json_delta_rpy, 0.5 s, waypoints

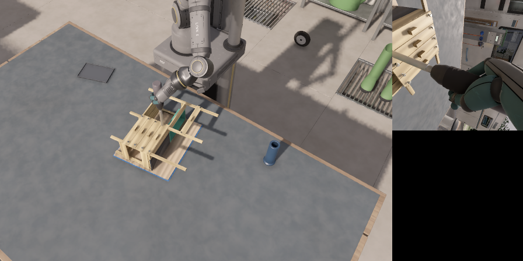R 419 135 250, -6 -75 -66, 100 0 -8, 0, tips 11 41 102, 17 44 101, 4 32 101. Base. Camera 972 724 1138, -48 -35 -81, -60 80 1

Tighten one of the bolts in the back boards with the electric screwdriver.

{"arm": {"position": {"x": 0.5, "y": 2.0, "z": -1.5}, "rotation": {"roll": 1.0, "pitch": -0.3, "yaw": 0.0}, "thumb": {"thumb_x": 9.9, "thumb_y": 26.9, "thumb_z": -17.8}, "index": {"index_x": 0.0, "index_y": -17.4, "index_z": -10.4}, "middle": {"middle_x": -1.0, "middle_y": 6.5, "middle_z": 4.5}}, "base": {"forward": 0.1, "left": 0.2, "turn_left": 0.0}}
